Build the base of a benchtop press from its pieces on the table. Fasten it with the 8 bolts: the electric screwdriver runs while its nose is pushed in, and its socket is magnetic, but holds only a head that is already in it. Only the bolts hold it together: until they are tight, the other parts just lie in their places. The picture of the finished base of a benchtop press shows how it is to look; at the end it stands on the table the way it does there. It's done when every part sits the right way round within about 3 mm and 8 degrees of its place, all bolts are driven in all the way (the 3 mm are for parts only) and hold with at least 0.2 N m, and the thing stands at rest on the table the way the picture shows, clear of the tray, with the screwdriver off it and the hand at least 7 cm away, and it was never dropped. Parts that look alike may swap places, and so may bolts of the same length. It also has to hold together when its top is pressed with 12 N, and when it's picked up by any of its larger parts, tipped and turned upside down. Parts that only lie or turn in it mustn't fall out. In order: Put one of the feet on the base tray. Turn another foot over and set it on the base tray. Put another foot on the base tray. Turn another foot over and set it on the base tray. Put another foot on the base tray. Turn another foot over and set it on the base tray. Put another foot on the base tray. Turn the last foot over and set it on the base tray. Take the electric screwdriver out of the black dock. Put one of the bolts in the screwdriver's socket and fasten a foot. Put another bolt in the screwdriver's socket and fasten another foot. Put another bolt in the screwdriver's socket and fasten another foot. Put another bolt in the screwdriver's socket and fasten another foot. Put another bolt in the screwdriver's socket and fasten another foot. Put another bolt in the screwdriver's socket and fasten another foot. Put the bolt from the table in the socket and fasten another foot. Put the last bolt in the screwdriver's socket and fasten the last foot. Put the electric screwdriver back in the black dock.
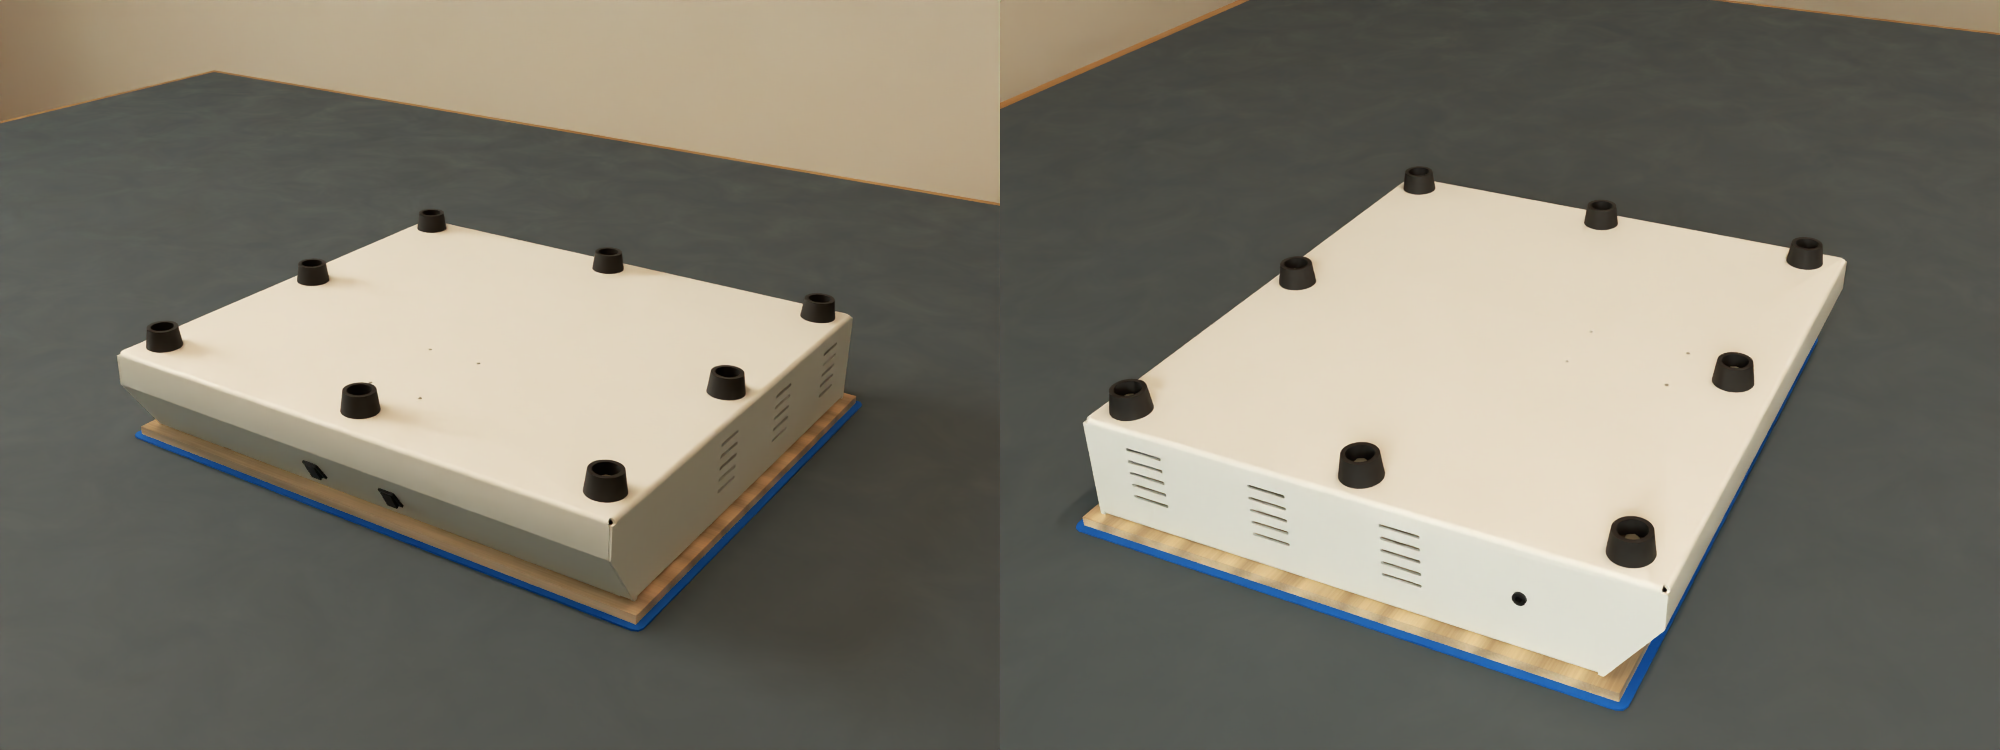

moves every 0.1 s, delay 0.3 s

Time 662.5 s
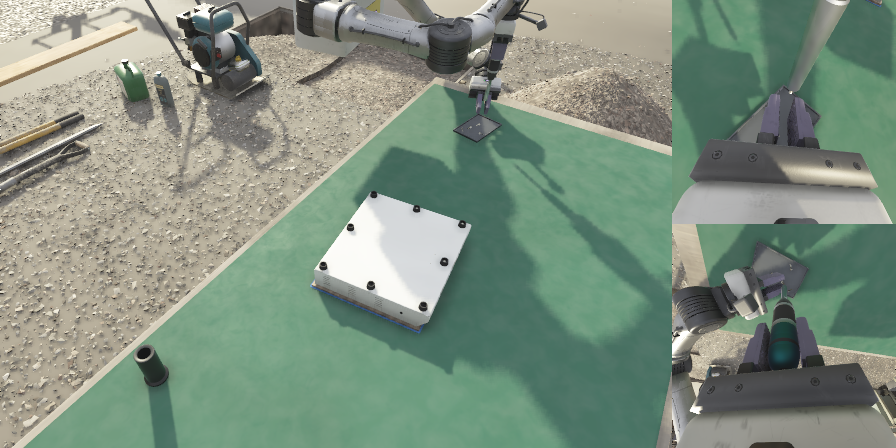C544 R619654581501600499479499402031e567619519 L619701582483546413402500519014e598685698

R500498500
hold
hold
hold
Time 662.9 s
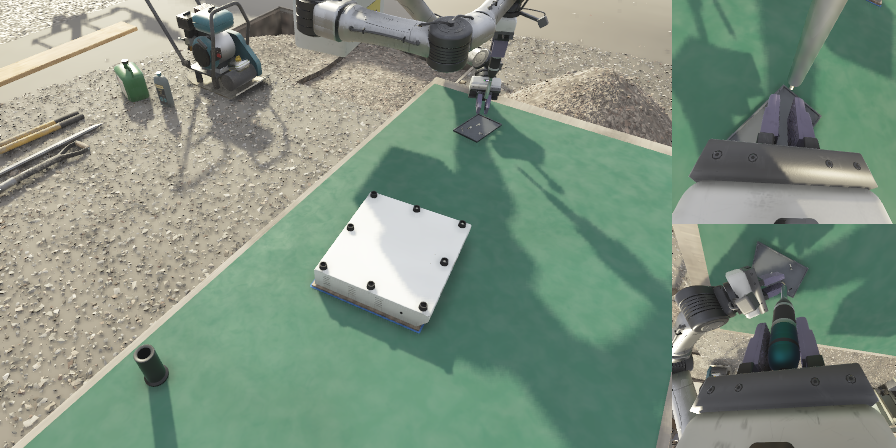C544 R620652581501600499479499402031e567618520 L619701582483546413402500519014e598685698

hold
hold
hold
hold
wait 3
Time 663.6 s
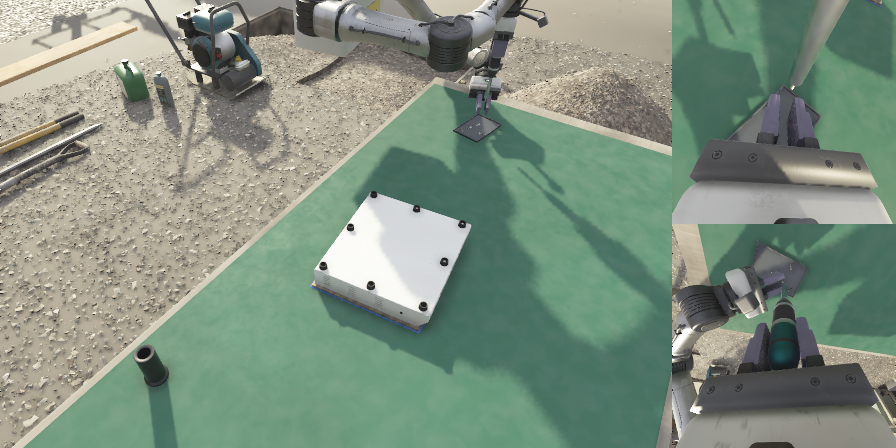C544 R620652581501600499479499402031e567618519 L619701582483546413402500519014e598685698

hold
hold
hold
hold
hold
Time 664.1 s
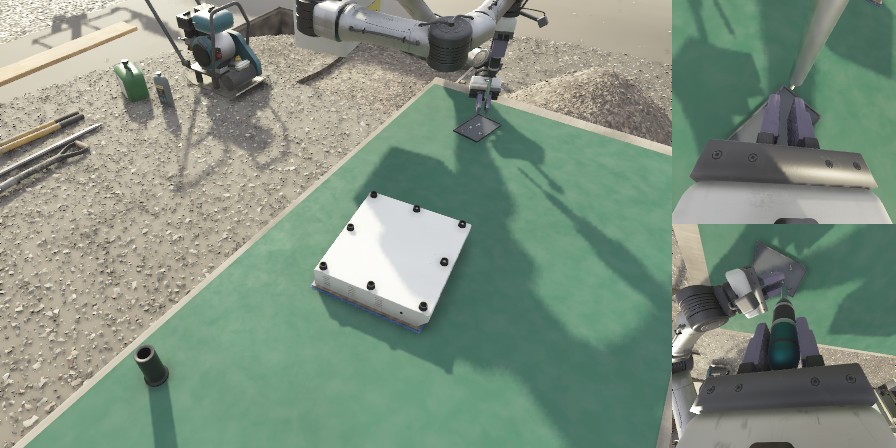C544 R620652581501600499479499402031e567618519 L619701582483546413402500519014e598685698

hold
hold
hold
hold
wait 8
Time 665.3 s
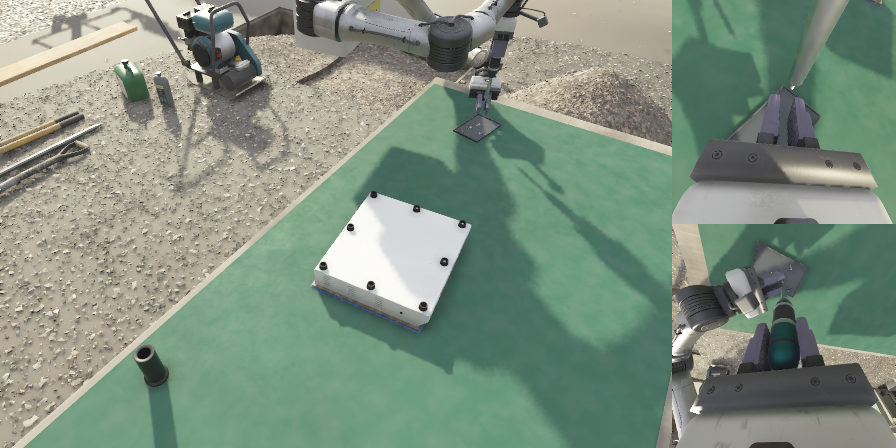C544 R620652581501600499479499402031e567618519 L619701582483546413402500519014e598685698

hold
hold
hold
hold
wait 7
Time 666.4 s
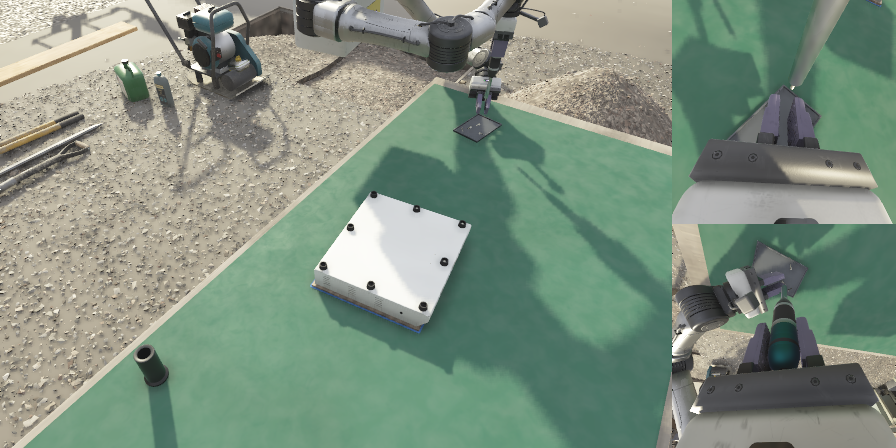C544 R620652581501600499479499402031e567618519 L619701582483546413402500519014e598685698

hold
hold
hold
hold
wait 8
